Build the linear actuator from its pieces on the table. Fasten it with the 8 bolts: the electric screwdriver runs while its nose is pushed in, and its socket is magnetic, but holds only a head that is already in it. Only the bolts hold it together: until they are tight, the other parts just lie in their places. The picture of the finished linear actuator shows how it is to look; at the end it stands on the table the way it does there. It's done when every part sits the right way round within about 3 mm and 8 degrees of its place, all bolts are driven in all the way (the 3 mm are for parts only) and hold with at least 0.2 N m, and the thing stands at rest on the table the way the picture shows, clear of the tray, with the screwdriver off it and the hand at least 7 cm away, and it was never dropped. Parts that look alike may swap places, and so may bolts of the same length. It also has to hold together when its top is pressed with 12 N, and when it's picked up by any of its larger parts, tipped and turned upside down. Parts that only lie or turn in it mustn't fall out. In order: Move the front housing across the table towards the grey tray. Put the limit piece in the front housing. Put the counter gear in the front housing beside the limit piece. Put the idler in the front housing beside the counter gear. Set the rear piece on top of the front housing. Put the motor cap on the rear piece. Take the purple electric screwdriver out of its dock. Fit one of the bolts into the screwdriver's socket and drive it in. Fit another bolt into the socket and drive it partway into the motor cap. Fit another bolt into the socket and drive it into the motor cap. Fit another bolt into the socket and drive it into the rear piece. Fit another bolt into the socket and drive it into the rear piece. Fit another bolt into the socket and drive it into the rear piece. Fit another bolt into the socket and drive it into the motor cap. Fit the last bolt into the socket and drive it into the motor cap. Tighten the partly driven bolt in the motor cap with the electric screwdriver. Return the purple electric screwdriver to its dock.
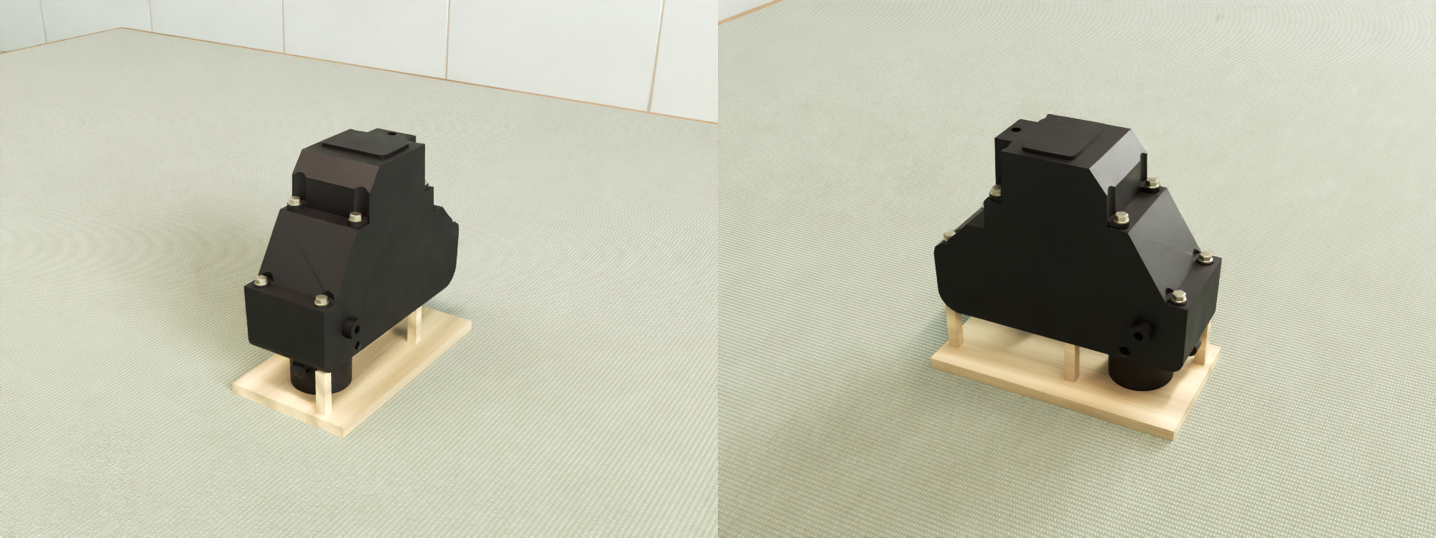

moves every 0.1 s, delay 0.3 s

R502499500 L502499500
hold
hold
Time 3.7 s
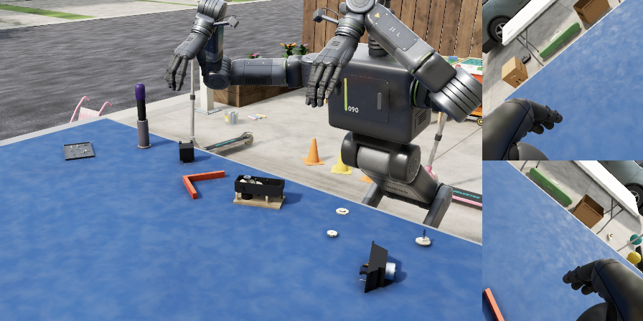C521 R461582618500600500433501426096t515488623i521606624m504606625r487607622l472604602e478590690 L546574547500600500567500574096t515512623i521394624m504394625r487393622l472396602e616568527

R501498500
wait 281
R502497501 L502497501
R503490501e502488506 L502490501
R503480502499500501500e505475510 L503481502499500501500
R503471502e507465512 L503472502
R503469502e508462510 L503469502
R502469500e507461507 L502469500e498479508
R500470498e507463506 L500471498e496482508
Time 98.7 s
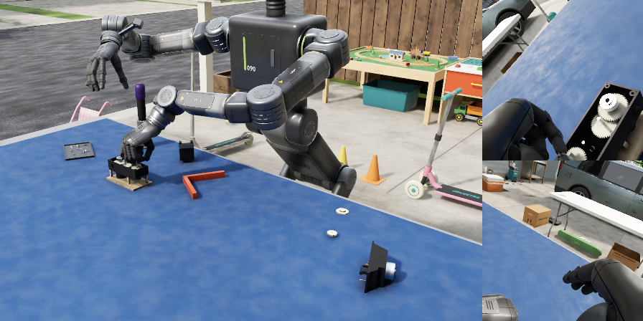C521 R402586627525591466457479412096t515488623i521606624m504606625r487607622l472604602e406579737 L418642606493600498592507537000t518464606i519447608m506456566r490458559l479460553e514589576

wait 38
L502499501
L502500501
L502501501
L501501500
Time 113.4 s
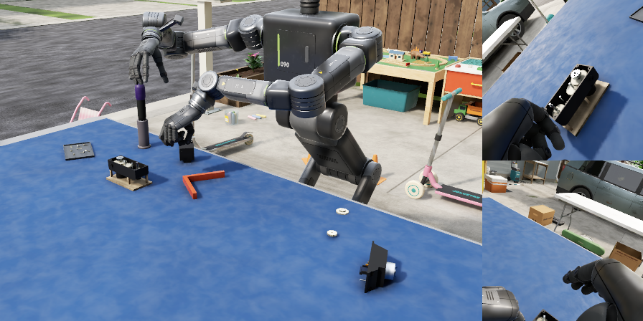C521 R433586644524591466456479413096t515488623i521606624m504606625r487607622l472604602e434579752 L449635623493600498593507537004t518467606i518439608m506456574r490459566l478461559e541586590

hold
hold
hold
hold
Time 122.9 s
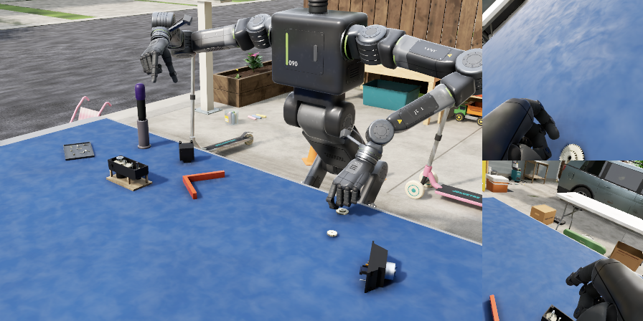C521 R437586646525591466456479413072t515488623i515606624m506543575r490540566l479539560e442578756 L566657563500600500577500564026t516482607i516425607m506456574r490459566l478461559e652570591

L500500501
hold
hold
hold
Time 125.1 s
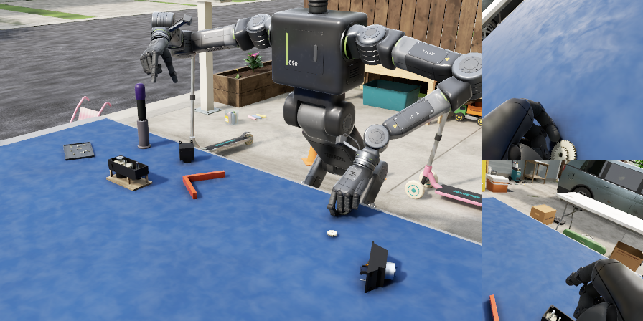C521 R437586646525591466456479413072t515488623i515606624m506543575r490540566l479539560e442578756 L566661563500600500574500568019t516477606i517429607m507456569r490459561l479460555e650572590

hold
Li500501501
Lt500499500
Li500502500
Lt500498500
Le504509505
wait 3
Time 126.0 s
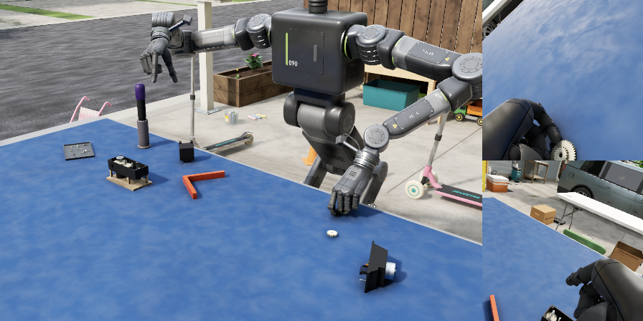C521 R437586646525591466456479413072t515488623i515606624m506543575r490540566l479539560e442578756 L566661563500600500574500568017t517475606i517430607m507456569r490459561l479460555e650572590

hold
Li500502500
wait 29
Rt500504501i500496501 L500499500
R501499499499500500500t500510502i500491502 L500495500
R502499498t500511501i500489501 L500488500
R503499497498500499500t500511500i500487496 L499478500501500501500t500498499
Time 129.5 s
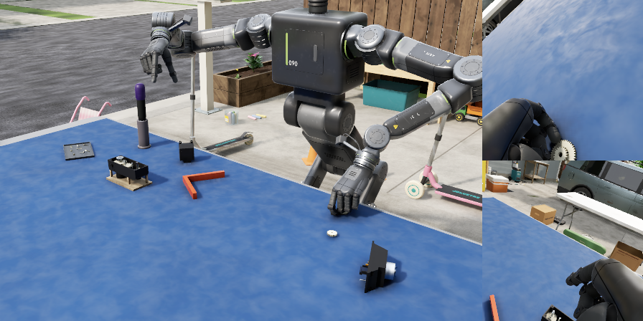C521 R437586646525591466456479413072t515488623i515606624m506543575r490540566l479539560e442578756 L566661563500600500574500568017t517475606i517430607m507456569r490459561l479460555e652574591

R504499496498500499500t500510495i500489492 L495472501503500502500
R505499495497500499500t500511489i500488485 L487473504508500504500
R506499493496499499500t501512483i501489486 L480476506512500505500
R507499492496499499500t501509486i500496492 L477480508514500506500
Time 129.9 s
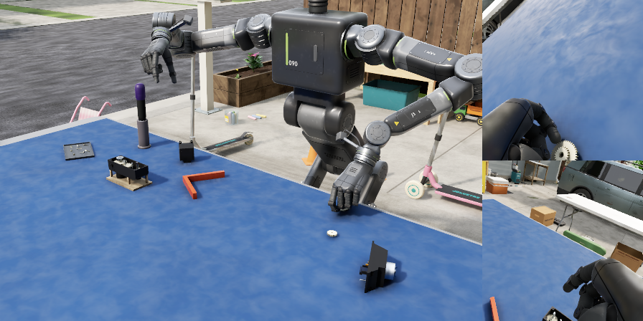C521 R438586645525590465456478413053t515500625i515592625m506543575r490540566l479539560e442579756 L566657563500600501574500568017t517475606i517431607m507456569r490459561l479460555e653572591

R507499492495500498500t500505493i501497497 L476481508514499506500i500502500
R507498492495500498500t499504498i500498499 L478483508513499507500
R508498491495500498500i500497498m500500499r500500499l500500499 L478483507513499507500
R510498490494499499500t500508498i501492498m500500497r500500497l500500497 L478483507514500507500
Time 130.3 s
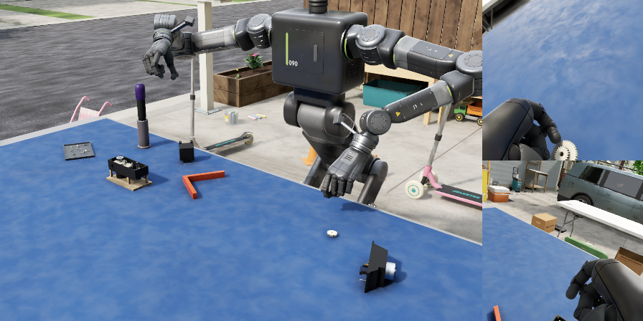C521 R441586643527588461457475414030t517515609i516577608m506543575r490540566l479539560e442580755 L559648566493599515574495568016t517475606i517431607m507456569r490459561l479460555e652571591

R511498490493499498500t500500499i500499500m501500500r499500500l501500500 L477482508514500506500t501498500
R511498489493499498500m500500501r500500501l500500501 L477482508514500507500
R512499488493500498500t500497501 L475481509515499507500
R513499487492500498500 L474481509516499507500i500503499
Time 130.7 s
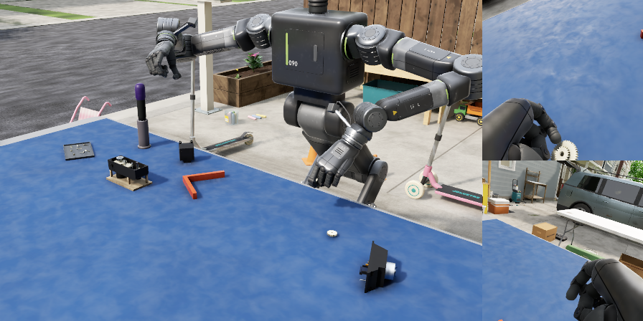C521 R444585639529584455456469416023t516520607i517573607m506544573r490540565l479539559e442582754 L549641570484593533574489567016t517475606i517431608m507456569r490459561l479460555e649572588

R514499487492499497500i500501500 L473480510516499508500t500498499
R513499487492499497500 L473481512516499508500
R514499486491499497500 L472480512517499508500
R515499486491500497500 L471480512518500508500
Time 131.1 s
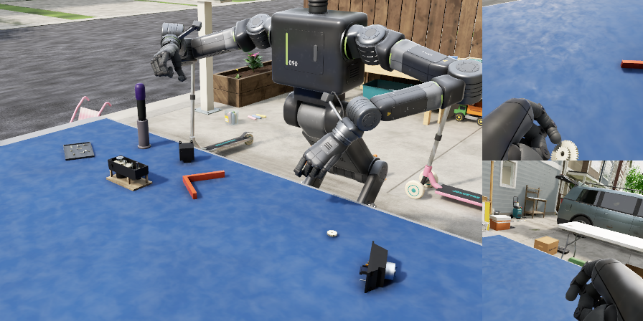C521 R449585634531579446456462419025t516519607i516574607m506544574r490540566l478539560e442586752 L539633574476583551574482564016t518475607i517431608m507456569r490459561l479460555e644575585

R516498485491499497500 L470479512519500509500e481510492
R516497484491499497500 L470479513519499509500
R516498484490499497500 L469479512518499509500
R516498484490500497500 L469479511518499509500
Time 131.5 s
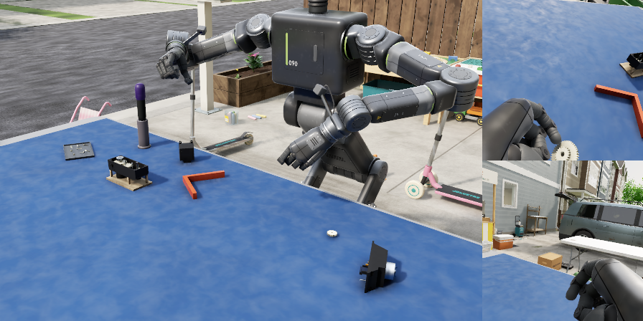C521 R454584628535570438455455423025t516519607i516575607m506544574r490540566l478539560e443591749 L528625579467566568576476560016t518475606i517431608m507456569r490459561l479460555e637580583

R516499485491500498500 L469479512518499509500
R515499485491500498500 L470478513519499509500
R515499486491499497500 L470479513518499509500
R514499487491499497500 L471480513517499508500
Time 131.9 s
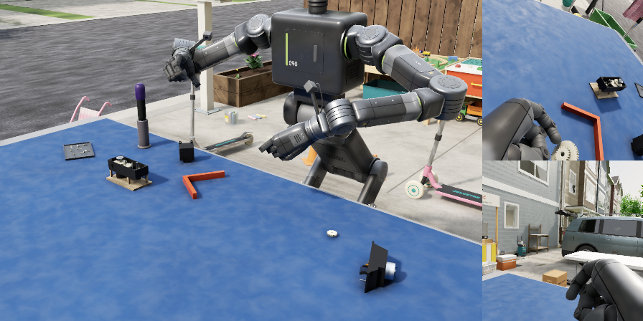C521 R461583621538561430454447429025t516519607i516575607m506544574r490540566l478539560e445599743 L515616585460542582579470554016t518475606i517431608m507456569r490459561l479460555e629585580

R513499487492499498500 L471480513517499508500
R512500488493500498500 L472481514517499508500
R512500488494500498500 L473482514516499508500
R510501489496500499500 L473482513516499507500e477515503
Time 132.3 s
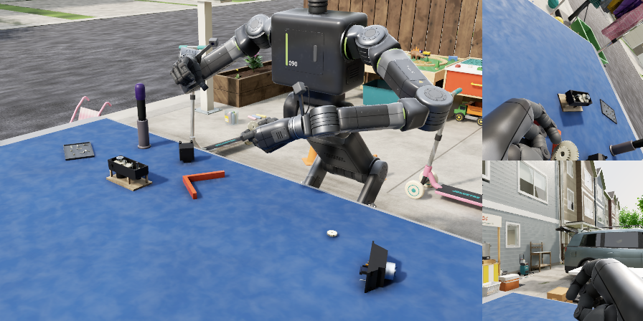C521 R467583614541550424453440435025t516519607i516575607m506544574r490540566l478539560e449608737 L503607590456516588582467547016t517475606i517431608m507456569r490459561l479460555e620592580

R509502490497500499500 L473481513516499507500
R507503491 L473481514516499508500
R506502492 L473481514516499508500e472526513
R504501494 L473482513515499507500
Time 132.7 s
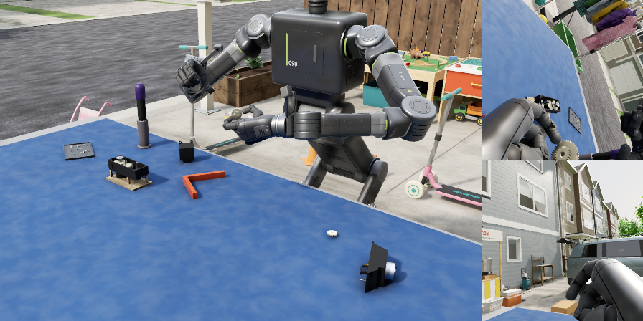C521 R471583609542543420452436440025t516519607i516575607m506544574r490540566l478539560e454615730 L491598595455491589585466540016t517475606i517431608m507456569r490459561l479460555e610599581

R503501496 L477486511513499506500t499498500e473524516
R502501498 L484489508509499505500
R502500498 L492494505506500503500
Le495506505
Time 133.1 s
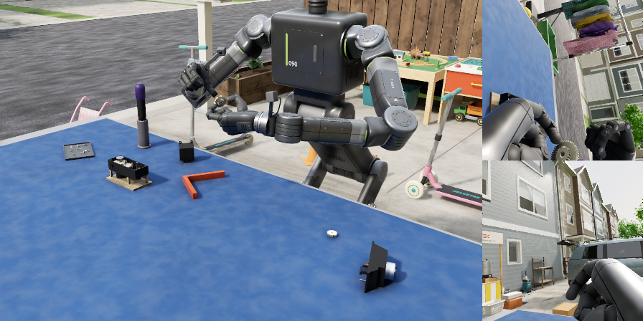C521 R473584605543542420451436441025t516519607i516575607m506544574r490540566l478539560e456618726 L480590600456467584588467533016t517475606i517431608m507456569r490459561l479460555e599607585

L500499501501500500500t501497499
hold
hold
hold
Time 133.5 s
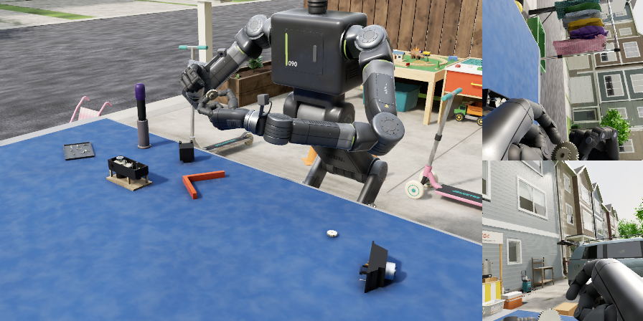C521 R474585604543542420451436441025t516519607i516575607m506544574r490540566l478539560e457619725 L476587602458457580590468530016t516475607i517431608m507456569r490459561l479460555e594612589

hold
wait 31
R502500500499501498500
R503501499498503496500
R505504497497506493500
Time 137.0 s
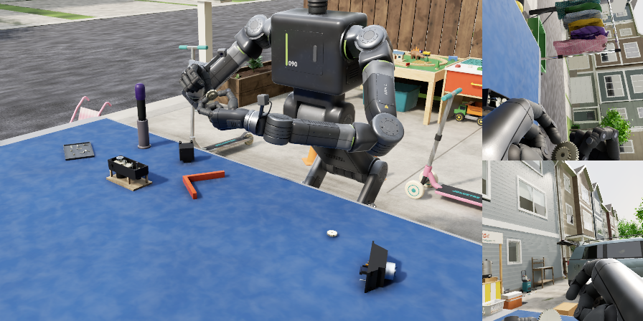C521 R474585604543542420451436441025t516519607i516575607m506544574r490540566l478539560e457619725 L476587602458457580590467530016t517475607i517431608m507456569r490459561l479460555e594613589

R506505496497508491500
R506505493497506492500
R506504491498504495500
R504504491
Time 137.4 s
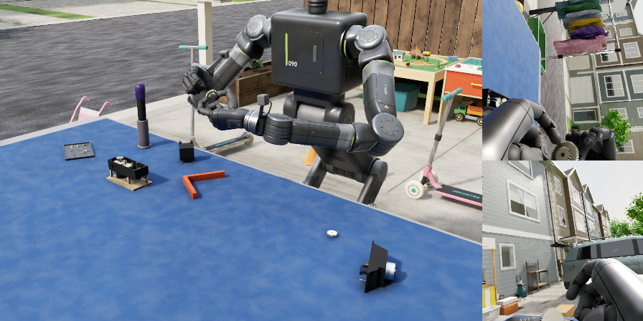C521 R475586603541537416444438445025t516519607i516575607m506544574r490540566l478539560e462624724 L475587602458457580590467530016t517475607i517431608m507456569r490459561l479460555e594613589

R503503494500501499500
R502501497
hold
hold
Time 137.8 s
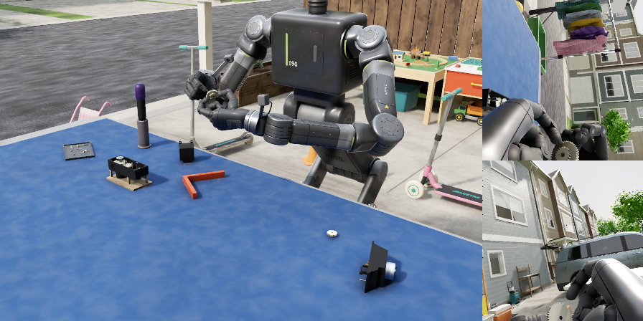C521 R476588599539532414437441450025t516519607i516575607m506544574r490540566l478539560e473631719 L476587602458457580590467530016t517475607i517431608m507456569r490459561l479460555e594613589

Rt500502499i500498500
Rt501505499i501495500
Rt501504500
Ri501495500
Ri500496500
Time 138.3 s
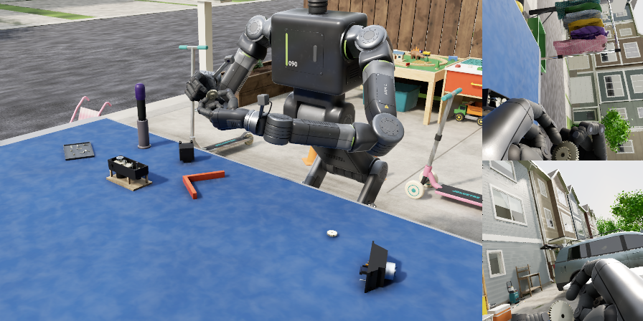C521 R477588599539532414437441450024t516520606i516574607m506544574r490540566l478539560e474631718 L476587602458457580590468530016t517475607i517431608m507456569r490459561l479460555e594613589

Rt500502500i500496501
Rt500503500i499501500
Rt500500499i500499500
Rt500501499i501497498m500500498r500500498l501500499 Lt500498499
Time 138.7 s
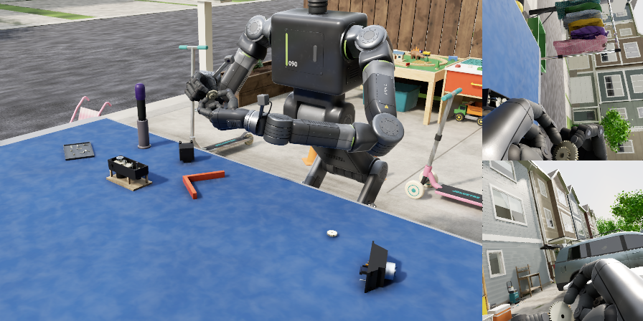C521 R477588599539532414437441450018t517523607i517569608m506544574r490540566l478539560e474631718 L476587602458457580590468530016t517475607i517431608m507456569r490459561l479460555e594613589

Rt500500499m500500497r500500497l501500497
Rt500502500m500500497
Rm500500497r500500497l500500498
Rm500500497r500501498l500501498
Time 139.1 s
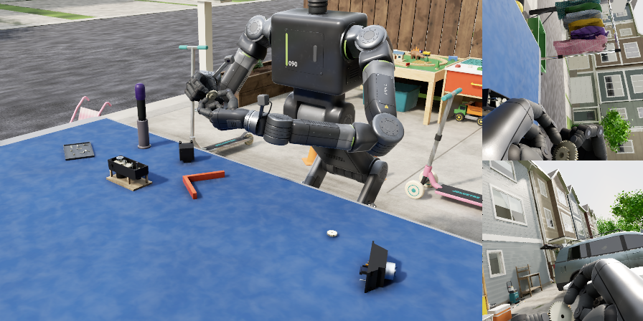C521 R476588599539532414437441450017t517524606i517569608m506544573r490540565l479539559e474631718 L476587602458457580590467530016t517475607i517431608m507456569r490459561l479460555e594613589

Ri500497499r500501498
hold
hold
hold
hold
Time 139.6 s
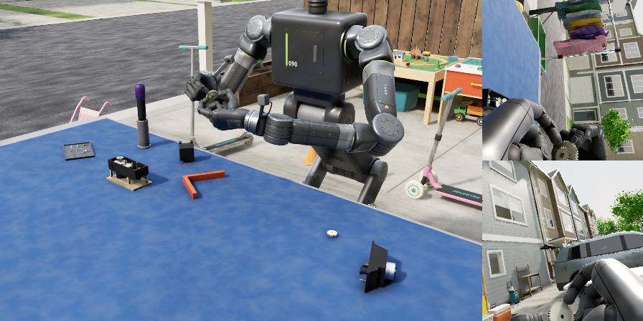C521 R477588599539532414437441450017t517524607i517569608m506544569r490541561l479540555e474631718 L476587602458457580590467530016t517475607i517431608m507456569r490459561l479460555e594613589

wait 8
Ri500497500
hold
hold
Rt500501499
hold
hold
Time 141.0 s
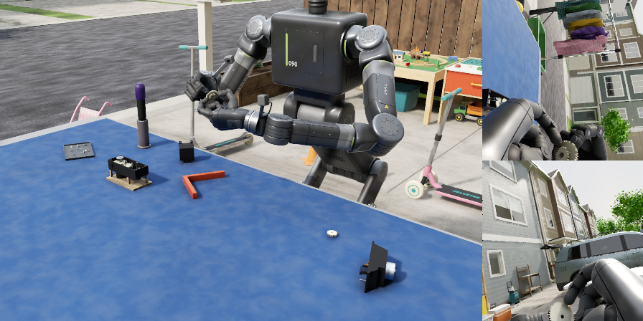C521 R477588599539532414437441450017t517525607i517569608m506544569r490541561l479540555e473631718 L476587602458457580590467530016t517475607i517431608m507456569r490459561l479460555e594613589

hold
hold
hold
hold
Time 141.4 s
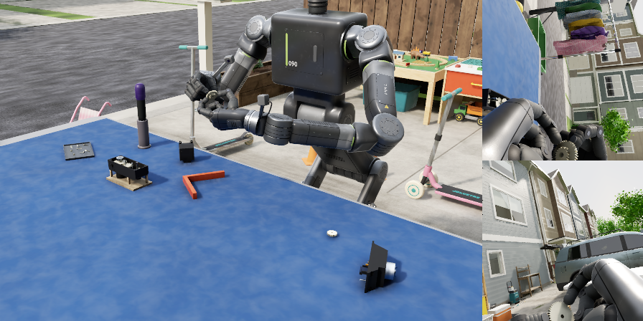C521 R477588599539532414437441450016t517525606i517569609m506544569r490541561l479540555e474631718 L476587602458457580590467530016t517475607i517431608m507456569r490459561l479460555e594613589

Ri501497498
hold
hold
Ri500497499
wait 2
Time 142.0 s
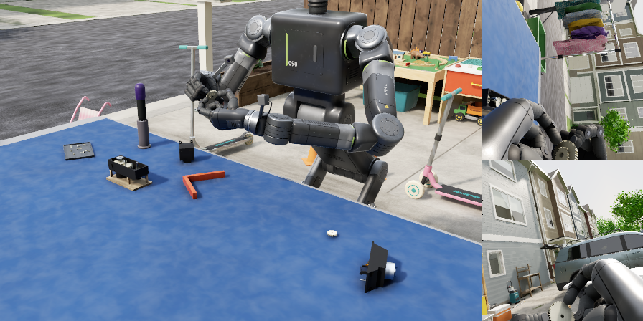C521 R477588599539532414437441450016t517525606i517569608m506544569r490541561l479540555e474631718 L476587602458457580590468530016t517475607i517431608m507456569r490459561l479460555e594613589

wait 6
Lt500499500i500501500
Lt500501500i500499500
hold
Lt500502500i500498500
Lt499506500i499494500m500500502r500500502l500500502
Lm500500504r500501503l500501502
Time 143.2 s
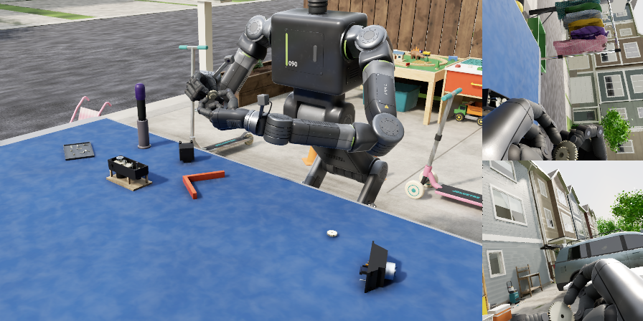C521 R477588599539532414437441450016t517525606i517569608m506544569r490541561l479540555e474631718 L476587602458457580590468530017t517476607i517431608m507456569r490459561l479460555e594613589

Lr500501503l500501503
Lm500500503r500500502
R500498503 L502499499r500500502
R499497505 L503501496l501500501
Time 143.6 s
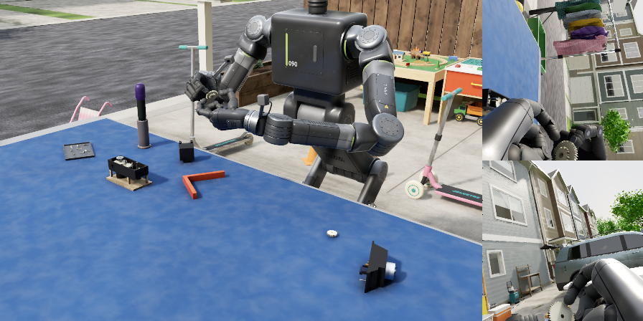C521 R477588599539532414437441450016t517525606i517569608m506544569r490541561l479540555e474631718 L476587602458457580590467530025t516481607i516425608m507457572r490459563l478460557e594613589

R496497507501500500500 L507504490499500500500
R492498509503501501500 L511507484498500500500
R486503509506501502500 L516505481493499499500
R481509507510502504500e476485511 L520501483487499497500
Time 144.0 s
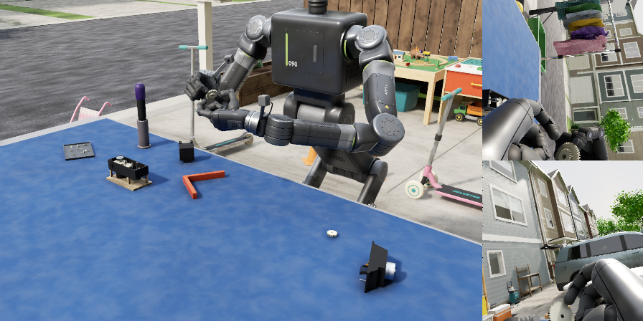C521 R476587600539532414437441450016t517525606i517569608m506544569r490541561l479540555e473631718 L476588601458457580590468530026t516482607i516425608m507457574r490460566l479461559e594613589

R476514505514502505500 L522495485482499496500
R473517504516503505500 L521493487480499496500
R472518504516503505500 L520493489480499496500
R474519505516503505500 L520494490480499496500
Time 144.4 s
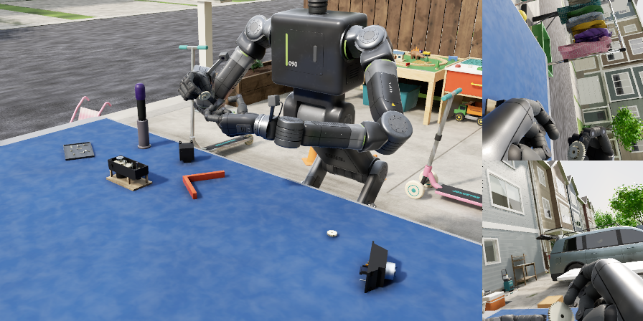C521 R470590603536542417438444445016t517525606i517569608m506544569r490541561l479540555e468628722 L483590593456468584588469535026t516482606i516425608m507457574r490460566l479461559e599611587

R473519505516503505500 L520494490480500496500
R473519505516503505500 L520495489480500495500
R473519504516503505500 L519495489481499495500e518475492
R472518504516503505500 L519495490481499496500
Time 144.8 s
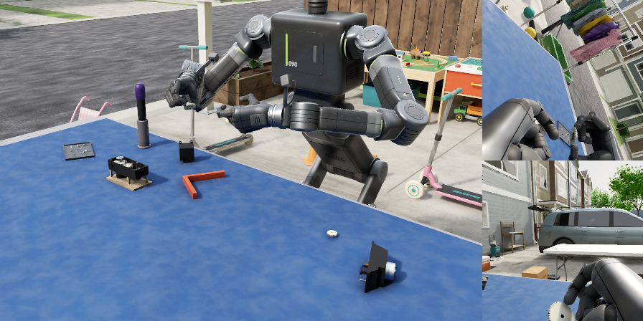C521 R459599604529562427439453436016t517525606i517569608m506544569r490541561l479540555e458620724 L490589589454495588586475544026t516482606i516425608m507457574r490460566l479461559e607601581

R472517504516503506500 L519495490481499496500
R471518504516503506500 L520495491480499496500
R472518504516503505500 L520494491480499496500
R472519505516503505500 L520495491480500496500
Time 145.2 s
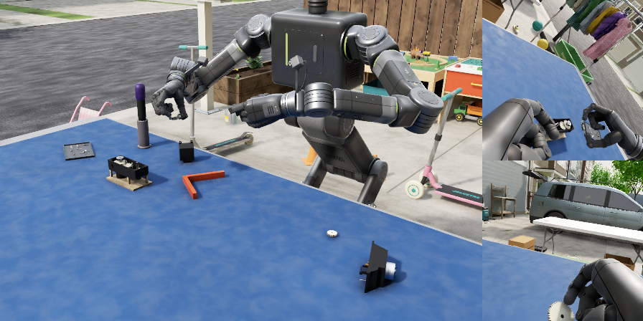C521 R447607606522578441439464429016t517525606i517569608m506544569r490541561l479540555e452613724 L498589584453521586585483550026t516482606i516425608m507457574r490460566l479461559e614592578

R473519505516503505500 L520496491481500496500
R473519503516503505500 L519495491481499496500
R473518502516503505500 L520494492480499495500
R473518501516503506500 L520494492480499495500
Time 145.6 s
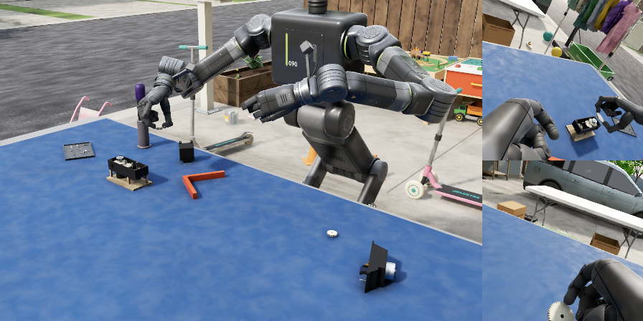C521 R436616608514590460438476425016t517525606i517569608m506544569r490541561l479540555e448607721 L506588579454546576583493555026t516482606i516425608m507457574r490460566l479461559e621585577

R473519502516503506500 L520495491480499496500
R472520503516503506500 L519496491481499496500
R476522503515503505500 L519495492481499496500
R481523503511502504500 L518495493481500496500
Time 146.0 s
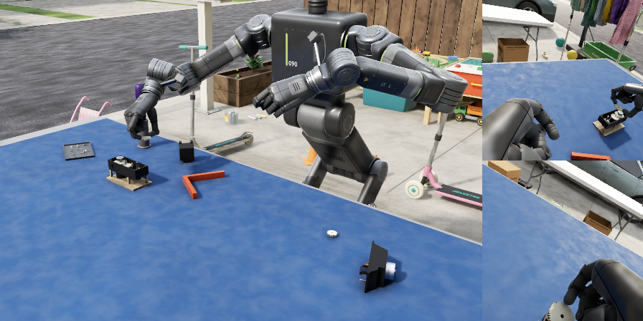C521 R424624610507598480436489424016t517525606i517569608m506544569r490541561l479540555e446602715 L514588574456567560582503557026t516482606i516425608m507457574r490460566l479461559e628579578

R488524502507501502500 L517496493481500496500
R494523502 L517497493481499496500
R499518502 L514497494484499496500
R500512503500500501500 L510498496489500497500
